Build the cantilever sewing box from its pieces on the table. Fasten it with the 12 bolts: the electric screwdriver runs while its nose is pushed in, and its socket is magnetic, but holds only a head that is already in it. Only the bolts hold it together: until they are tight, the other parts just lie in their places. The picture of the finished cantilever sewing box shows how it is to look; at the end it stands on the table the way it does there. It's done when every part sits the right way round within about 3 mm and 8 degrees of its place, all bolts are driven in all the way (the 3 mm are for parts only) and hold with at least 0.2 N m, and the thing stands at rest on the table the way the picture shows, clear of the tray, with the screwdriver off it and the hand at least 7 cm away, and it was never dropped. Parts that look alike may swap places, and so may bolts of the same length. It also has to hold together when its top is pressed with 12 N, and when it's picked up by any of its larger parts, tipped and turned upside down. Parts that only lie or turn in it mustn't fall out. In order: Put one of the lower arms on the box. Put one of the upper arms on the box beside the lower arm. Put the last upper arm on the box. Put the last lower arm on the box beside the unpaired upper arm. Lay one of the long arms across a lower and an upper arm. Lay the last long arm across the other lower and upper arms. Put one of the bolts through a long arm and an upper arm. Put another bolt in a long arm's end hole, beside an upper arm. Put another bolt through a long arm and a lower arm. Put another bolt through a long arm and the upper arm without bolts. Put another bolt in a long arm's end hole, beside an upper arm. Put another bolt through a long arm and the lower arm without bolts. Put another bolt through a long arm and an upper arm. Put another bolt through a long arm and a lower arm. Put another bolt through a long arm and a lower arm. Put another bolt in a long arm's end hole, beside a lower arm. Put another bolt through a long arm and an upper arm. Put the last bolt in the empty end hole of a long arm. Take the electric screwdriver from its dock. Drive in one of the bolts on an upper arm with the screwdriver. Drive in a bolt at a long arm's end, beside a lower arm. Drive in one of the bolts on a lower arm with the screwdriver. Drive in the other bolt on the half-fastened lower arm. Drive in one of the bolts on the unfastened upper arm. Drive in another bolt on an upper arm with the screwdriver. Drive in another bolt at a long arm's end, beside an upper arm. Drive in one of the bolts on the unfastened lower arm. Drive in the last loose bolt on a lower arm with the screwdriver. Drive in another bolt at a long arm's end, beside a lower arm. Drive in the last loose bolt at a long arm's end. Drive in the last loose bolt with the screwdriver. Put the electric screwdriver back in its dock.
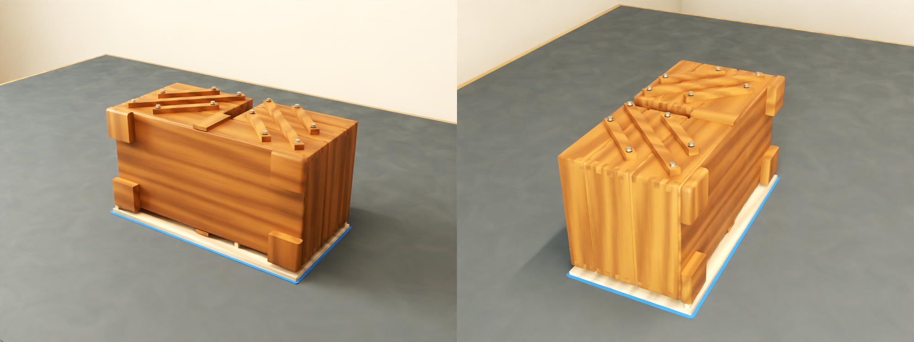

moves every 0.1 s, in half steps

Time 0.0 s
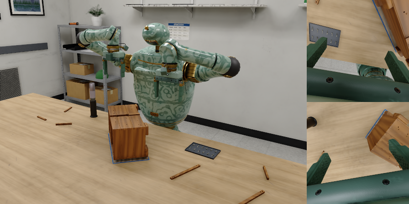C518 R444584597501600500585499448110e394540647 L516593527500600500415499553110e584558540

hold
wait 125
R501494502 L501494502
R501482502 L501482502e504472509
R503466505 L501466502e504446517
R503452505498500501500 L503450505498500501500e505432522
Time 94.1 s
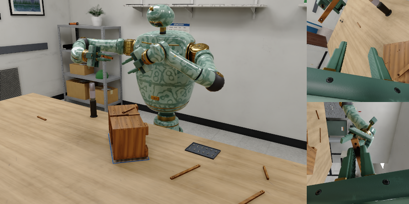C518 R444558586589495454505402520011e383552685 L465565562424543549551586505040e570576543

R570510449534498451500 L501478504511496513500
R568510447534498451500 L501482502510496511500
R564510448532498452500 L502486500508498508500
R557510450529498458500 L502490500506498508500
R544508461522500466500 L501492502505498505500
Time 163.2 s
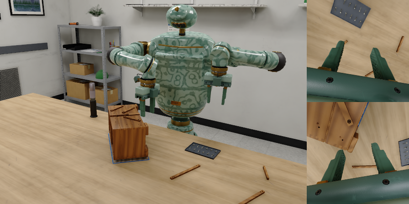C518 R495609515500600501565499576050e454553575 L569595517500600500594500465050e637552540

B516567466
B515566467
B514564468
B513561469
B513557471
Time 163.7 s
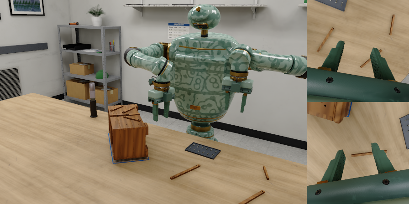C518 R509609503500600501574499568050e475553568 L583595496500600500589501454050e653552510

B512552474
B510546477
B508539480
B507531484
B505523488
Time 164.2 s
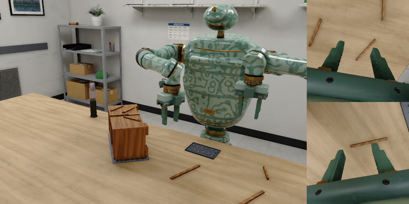C518 R518609494500600501579499561050e489553561 L590595481499600500585501447050e662552489

B503515492
B501507497
hold
hold
hold
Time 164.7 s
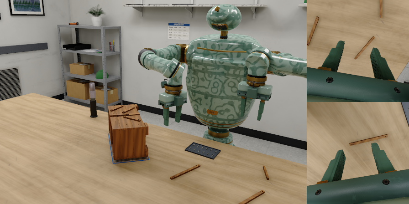C518 R519609492500600501580499560050e492553560 L591595478500600500584500446050e663552486

hold
hold
hold
hold
hold
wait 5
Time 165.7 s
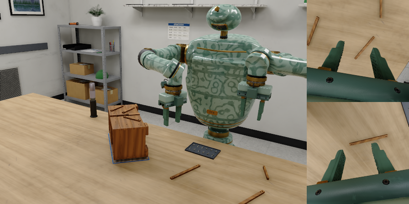C518 R519609492500600501580499560050e491553560 L591595478500600500584500446050e663552486

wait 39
L502500500500500500503
L510510500500498500500
L522524501500494500508
L539544501500490500500
L552558498500488500508
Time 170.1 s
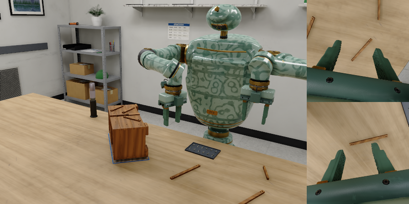C518 R519609492500600501580499560050e491553560 L596600478500600500586500450061e668555487

L562568498500486500500
L566572499500484500509
L564574499500484500500
L562576498500484500508
L562576498500484500500
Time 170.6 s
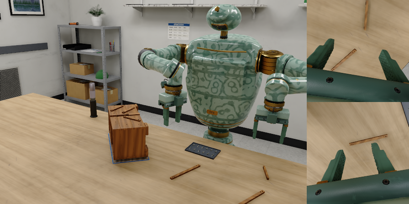C518 R519609492500600501580499560050e491553560 L612620477500600500593501462086e683562495

L562574498500484500508
L562572498498486500500
L560568498498486500505
L552558498500488500500
L542544498500490500500
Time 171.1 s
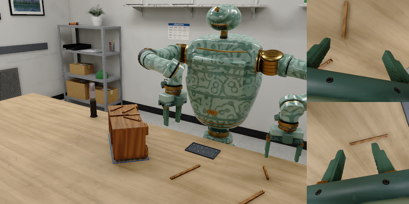C518 R519609492500600501580499560050e491553560 L628639477500600500597500475099e693565504

L529530499498492500500
L518518500
L508508502500498500500
L502502500500498500504
L500500500500500500500
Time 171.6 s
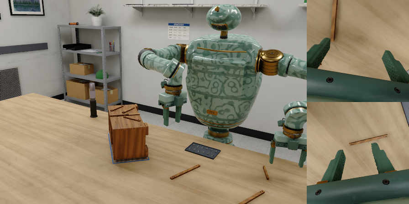C518 R519609492500600501580499560050e491553560 L632643476500600500598500479100e695565505

hold
L500498502500500500497
hold
hold
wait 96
L494500501
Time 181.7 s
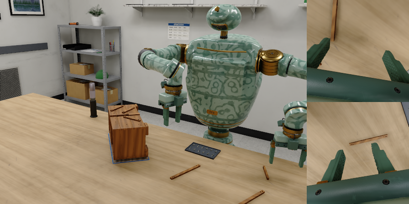C518 R519609492500600501580499560050e491553560 L632643476500600500598500479100e695565505

L478500505
L457500508
L431500514
L416498517500498500500
L420498516e443518462
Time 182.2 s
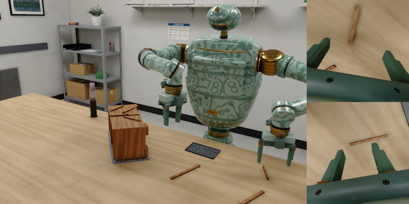C518 R519609492500600501580499560050e491553560 L619644479500600500598500479100e686570499

L437500514
L456498510
L473498508
hold
L498500501
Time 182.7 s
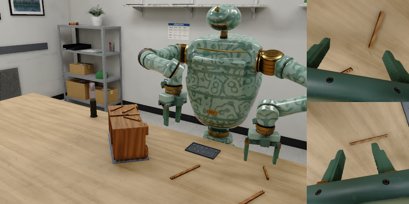C518 R519609492500600501580499560050e491553560 L608644481500600500598500480100e678572494

hold
hold
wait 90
L500500502500500500477
L508508500
L519522496500500500460
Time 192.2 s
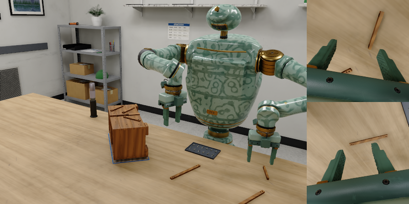C518 R519609492500600501580499560050e491553560 L609645481500600500598500480062e678572494

L528536494500500500467
L532544493500500502463
L530544493
L526542494
L517536498
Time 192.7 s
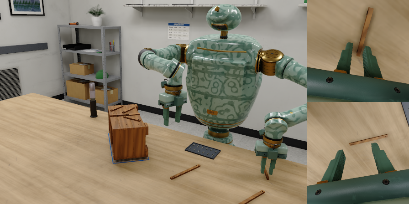C518 R519609492500600501580499560050e491553560 L617656479499600500598501480021e682575497

L508528502
L501516502
hold
hold
L500498500500500500495
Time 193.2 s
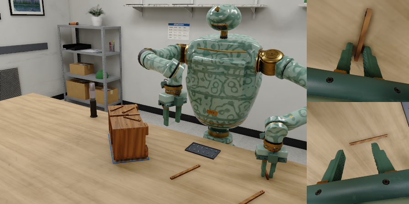C518 R519609492500600501580499560050e491553560 L617659479499600500598501480020e682576498

hold
hold
L500500502498500500484
hold
hold
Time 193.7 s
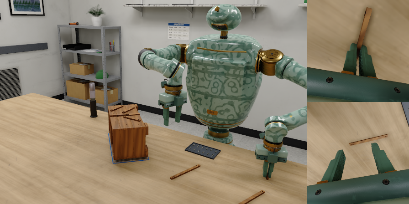C518 R519609492500600501580499560050e491553560 L617659479500600500598500480007e682576498

hold
L502500500500500500500
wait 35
R500494500 L500496502
R500480500 L500480500
R501466502498496500503 L496462501501502502500
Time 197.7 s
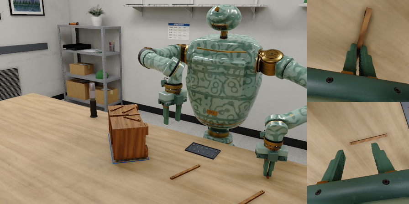C518 R519606492500600501580499560050e492552560 L617657479499600500598501480007e682576498

R508464510492480500500 L477446509502506509500
R512472517487462501494 L453438517505510515500
R515486522483450502500 L428440524507514524500
R518494521481446502494 L413446528507518530500
R520498521482446500500 L408450531506520534500
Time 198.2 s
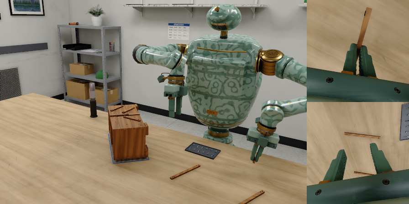C518 R523601497501599487551510586046e485549566 L601642484480598505593520468007e682573497

R521500524481446502500 L406450533506520534500
R523500524481446504500 L401450534508520535500e473504485
R523500524481446504497 L399448533508520535500
R521498524480446506507 L402446532508520537500
R519498523480448507500 L406446533508520537500
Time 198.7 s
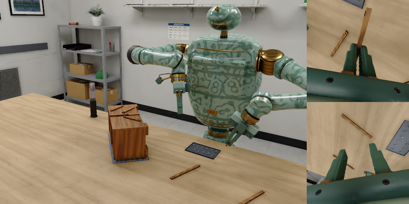C518 R529601503507595471503529596043e477551573 L575628493453586518574550455007e674575493

R521498524479448509500 L408446531506520534500
R521498524479448511500 L408446531506520534500
R521500524476450513500 L408444531508520535500
R521500524476450515503 L408444531508520535500
R521498526476450515500 L410446534506520534500
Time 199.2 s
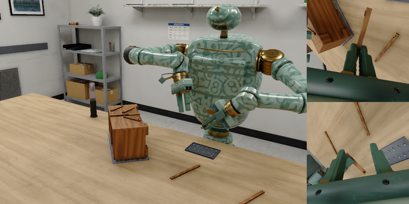C518 R534601509513589456456545578046e472553580 L551614501434567534546572447007e661581489

R521496526476452515495 L416450533506518534500e444524495
R519498525478454515500 L429458528506516528500
R518498521480458514500 L445464522505512522500
R513498515484470508500 L464476514503508515500
R510500511490482506500 L477486509502504511500
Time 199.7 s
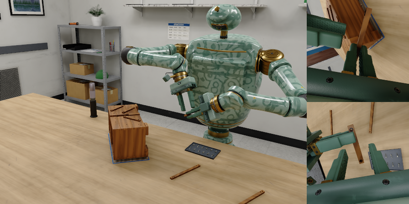C518 R539601515521582446428550548041e468554587 L535604507426551544523581446007e648586489

R505500505495492503500
L498498501
hold
hold
L501498502
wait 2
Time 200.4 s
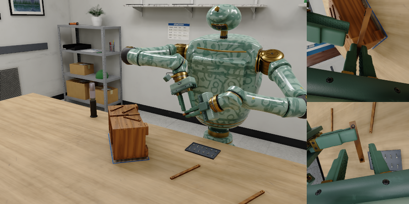C518 R539601515521581446426550546041e468554587 L535604507426550545522581446007e647586489

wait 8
R502502499500500500487
R506514493500498500500
R507524487500498500494
R507526487
R507520489
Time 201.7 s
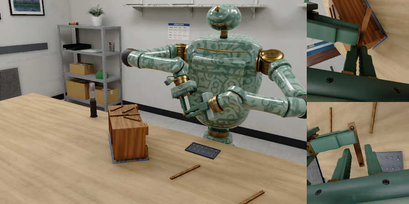C518 R540605513522581446426550545026e469557585 L535604507426550545522581446007e647586489

R503510495500500500500
hold
hold
R500498502500500500494
hold
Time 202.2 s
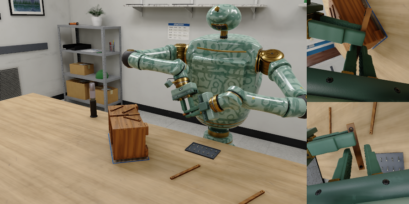C518 R540606512522581446426550545020e469558584 L535604507426550545522581446007e647586489

hold
hold
R502498500500500500480
hold
hold
L500500500
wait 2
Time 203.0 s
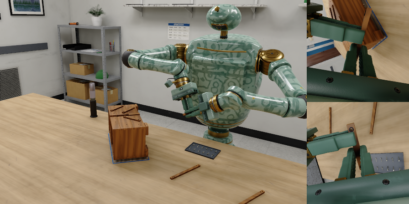C518 R541606512522581446426550545011e469558584 L535604507426550545522582447007e647586489

hold
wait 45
L500500500500500502514
L500500500500500502510
L500498502500500500509
hold
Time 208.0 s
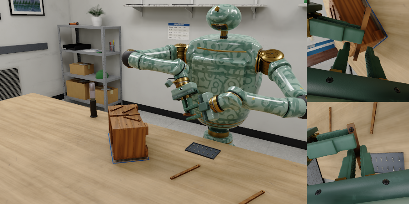C518 R541606512522581446426550545011e469558584 L535604507426549545522582446029e647587489

hold
L509494496
L523484489500500500506
L529484482506492491500
L523496481515480479503
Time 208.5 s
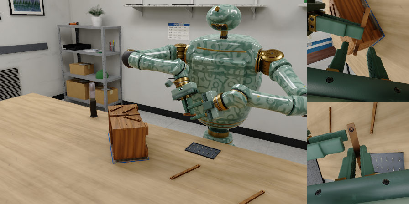C518 R541606512522581446426550545011e469558584 L539602505426551543528582450039e650585489

R496492507 L512512482524470471500
R492480515e493480513 L505522487527466465504
R475472519505508497500 L502526490527464463500
R449476516514522493500 L502526492525464463504
R426490509521534491500 L500528492527464463500
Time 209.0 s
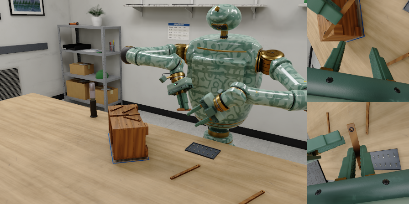C518 R533601515519584449433549556011e467554589 L540608501432565535564575485046e650578486

R414502500526542488500 L500528492527464463506
R409508495528546488500 L500528492525462463500
R407510494529548489500 L502526492525460465507e478470490
R407512494529548491500 L502526492524458467500
R407514494527548490500 L502526492522456466509
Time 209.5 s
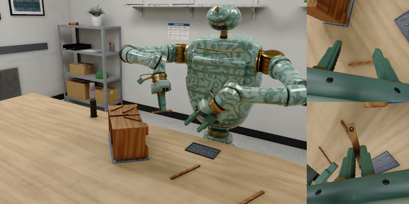C518 R508604513511593466469536588011e464553595 L540616499443577530582550528068e644571484

R407514494524550493500 L502528492520456468500
R406512496524550495500 L500528492518454469510
R408510498523550497500 L499528494518452469500
R408510498525552500500 L502526492516452469509
R408512498522552501500 L502524490515452471500
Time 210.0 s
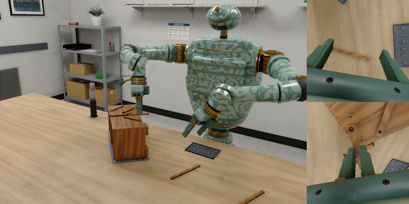C518 R483608512504599485516515598011e465552593 L540623496456587521571519568087e637567483

R408510498522550503500 L502524492515450473506
R416508498520546503500 L502524492513450472500
R429506495518538502500 L502524492510450474504
R450504494512528503500 L502526492508448475500e467478502
R468502496507518504500 L502526492508446477500
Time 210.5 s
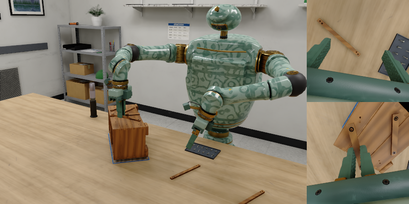C518 R464610511501600499548500587011e469551585 L540631494470594514533497594098e628562483

R482498500503510503500 L502524492506446477500
L502524490503446478500
L500524490501446480500
R500500500 L500524490501446480505
L502524492500446482500
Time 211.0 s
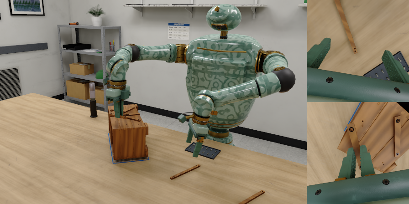C518 R463610511500600500551500586011e469550584 L541638491484599505482492598098e618559485

L504524493498444481500
L504522493498446481500
L502520492500450482497e457492516
L503516495499462485500
L503510497498474491500
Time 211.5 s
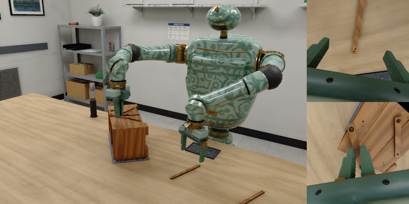C518 R463610511500600500551500586011e469551584 L541643489499600501442499582103e608557489

L502506499499486496507
L500502500500494498500
hold
hold
hold
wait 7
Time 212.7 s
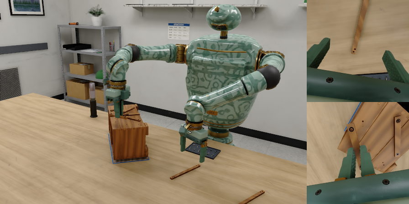C518 R463610511500600500551500586011e469551584 L541644489500600501438499579100e606557490

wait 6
R501500502
R506508508
R509520514
R512528519
R514530520
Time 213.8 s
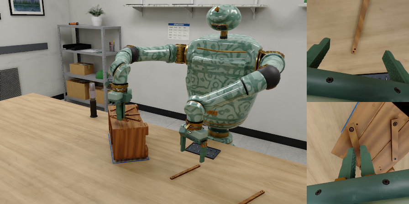C518 R465615514500600500551500586011e468553586 L541644489500600501438499579100e606557490

R509524514
R505516505e500502500
R501512502
R500510502
R500508502
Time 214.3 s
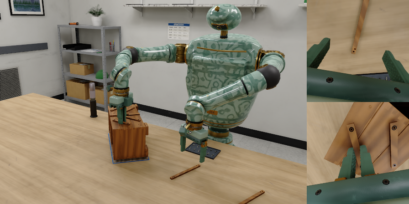C518 R465619515500600500551500586011e467554588 L541644489500600501439499579100e606557490

R500506500
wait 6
R500500502
R500498502
hold
R502498500500500500515
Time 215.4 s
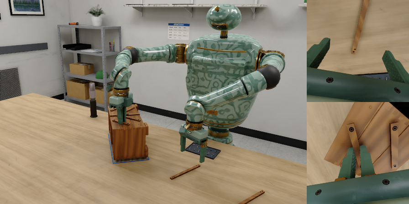C518 R465619515500600500551500586011e467554588 L541644489500600501438499579100e606557490

R502498500500500500504
R502496500500500500497
hold
hold
hold
R500494500
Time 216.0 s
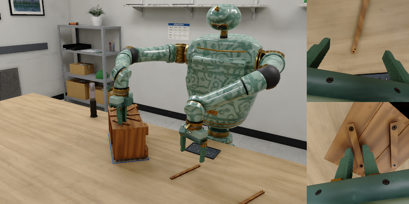C518 R465619515500600500551500586019e467554588 L541644489500600501438499579100e606557490

R500482502
R499468504500500500522
R492460506
R487458509500500500523
R488468507
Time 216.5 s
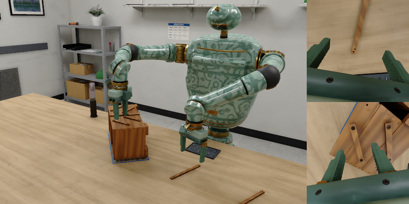C518 R464611516500600500551500586050e467550589 L541644489500600501438499579100e606557490

R493480504
R498490501
hold
hold
hold
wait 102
